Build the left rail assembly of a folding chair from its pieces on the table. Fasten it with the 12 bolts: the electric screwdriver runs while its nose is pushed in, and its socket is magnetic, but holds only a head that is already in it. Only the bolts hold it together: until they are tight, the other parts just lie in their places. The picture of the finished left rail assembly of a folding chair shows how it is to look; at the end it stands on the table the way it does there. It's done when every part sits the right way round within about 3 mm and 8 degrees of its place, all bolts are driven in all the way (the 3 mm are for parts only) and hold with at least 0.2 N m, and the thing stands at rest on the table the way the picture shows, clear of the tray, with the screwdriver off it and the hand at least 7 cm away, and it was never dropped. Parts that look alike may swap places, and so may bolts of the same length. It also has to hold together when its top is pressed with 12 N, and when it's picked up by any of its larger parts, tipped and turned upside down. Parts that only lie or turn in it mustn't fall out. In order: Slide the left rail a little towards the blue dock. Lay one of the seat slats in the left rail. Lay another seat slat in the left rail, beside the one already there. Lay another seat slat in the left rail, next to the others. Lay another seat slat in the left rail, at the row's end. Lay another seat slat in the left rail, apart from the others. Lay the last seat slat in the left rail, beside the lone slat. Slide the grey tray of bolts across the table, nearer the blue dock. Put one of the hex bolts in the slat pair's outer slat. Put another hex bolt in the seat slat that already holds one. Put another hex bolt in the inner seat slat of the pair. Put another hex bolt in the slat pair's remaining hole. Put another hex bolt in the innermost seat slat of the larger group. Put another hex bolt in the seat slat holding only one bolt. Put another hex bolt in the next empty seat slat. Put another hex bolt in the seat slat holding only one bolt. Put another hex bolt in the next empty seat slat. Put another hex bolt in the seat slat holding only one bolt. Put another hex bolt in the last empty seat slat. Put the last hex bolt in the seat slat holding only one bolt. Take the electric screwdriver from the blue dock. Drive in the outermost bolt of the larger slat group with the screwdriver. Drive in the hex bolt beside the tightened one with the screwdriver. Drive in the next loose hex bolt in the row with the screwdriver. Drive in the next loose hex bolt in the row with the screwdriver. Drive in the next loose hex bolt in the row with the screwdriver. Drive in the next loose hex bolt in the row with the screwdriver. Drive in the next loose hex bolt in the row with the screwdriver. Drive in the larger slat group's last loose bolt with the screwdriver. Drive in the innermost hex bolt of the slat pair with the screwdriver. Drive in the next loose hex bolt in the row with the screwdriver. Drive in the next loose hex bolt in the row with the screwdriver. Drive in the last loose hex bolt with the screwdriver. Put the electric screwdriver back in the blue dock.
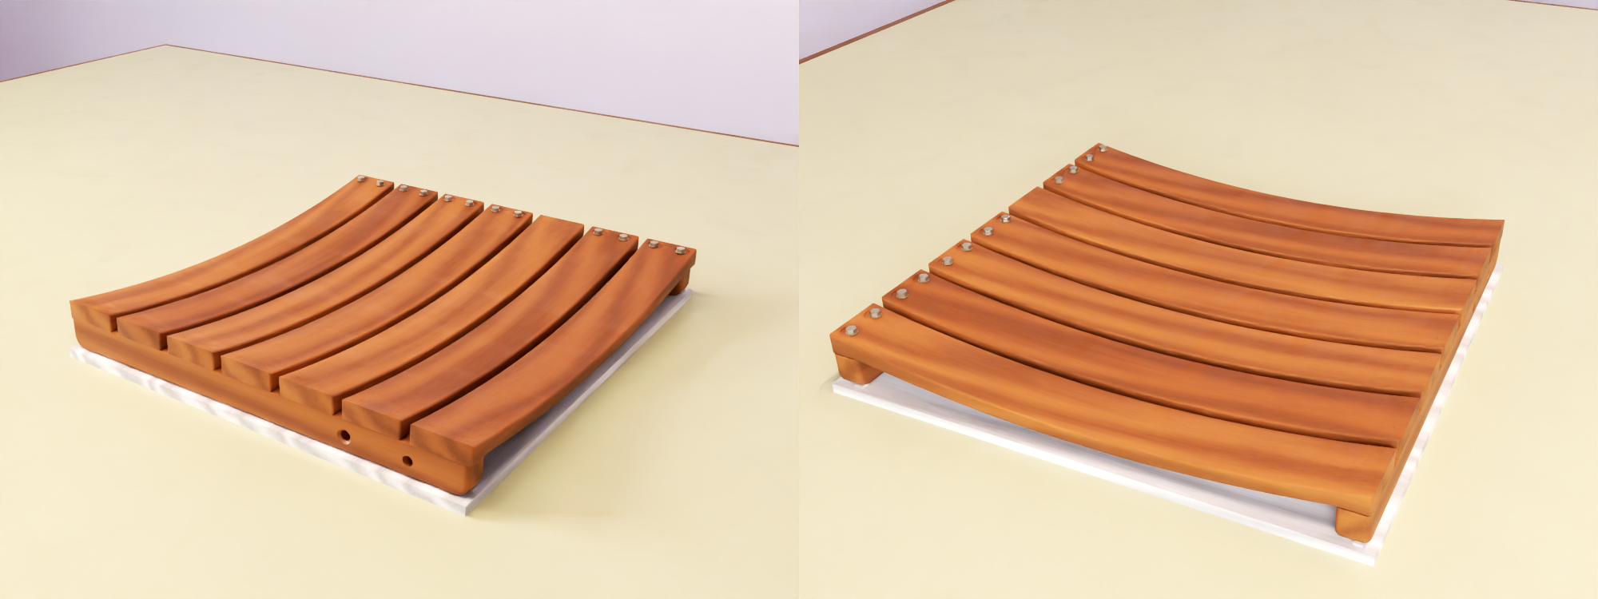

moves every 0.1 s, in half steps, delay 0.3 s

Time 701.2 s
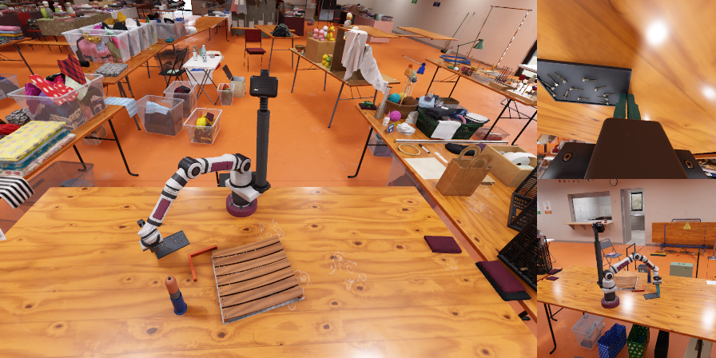C538 R380740423473590536420500440003

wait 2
R500500500
R500498500
R500488500
R502474501498502501500
R506466502494510500507
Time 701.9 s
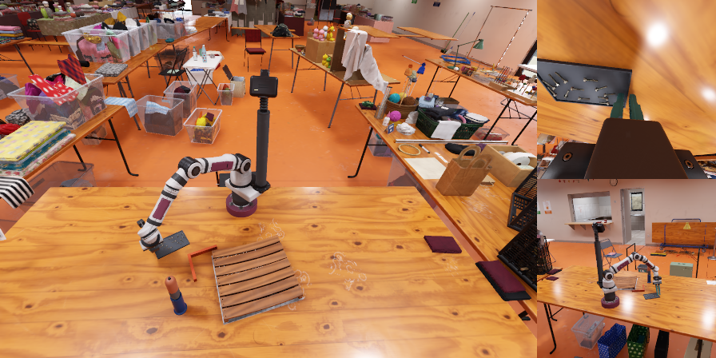C538 R381740423474590535421500439009

R511466505490522499500
R517472507484534499500
R520484510475548499500
R522496511471558498500
R524502511471564498500
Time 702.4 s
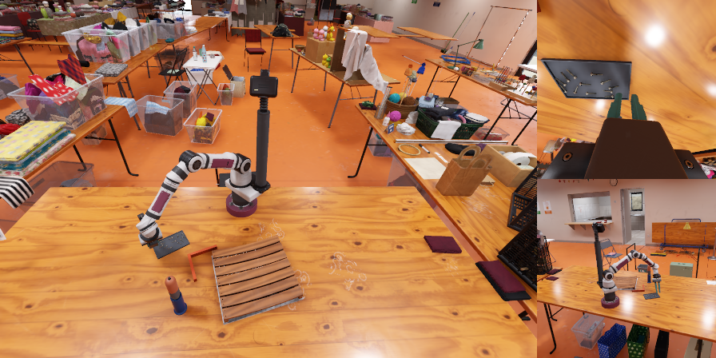C538 R382733423477592532415497448016

R524502511472566496500
R524500511474568496500
R524502511476566495500
R524504511479564494500
R520508510483558495500
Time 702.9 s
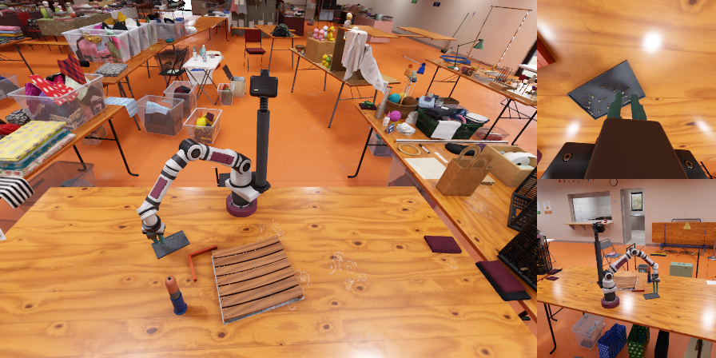C538 R388733426492598516400491502016

R517510507487546496500
R511514505490530497500
R505514504494516498500
R504510501
hold
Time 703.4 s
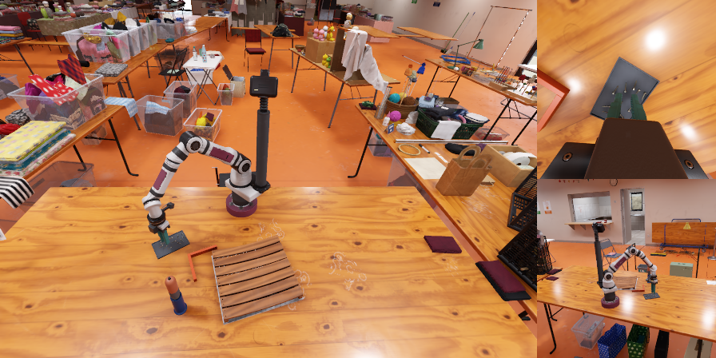C538 R394735429500600502414499551016

hold
hold
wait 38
R500500500500502500494
R500504500
R500510500
